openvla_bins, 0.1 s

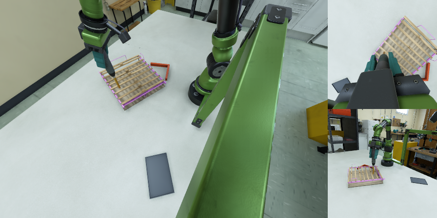R -239 -189 427, -31 44 84, 4 -88 48, 34. Camera 528, 0 -47 -88

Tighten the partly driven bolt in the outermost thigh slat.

144 122 129 128 128 128 0
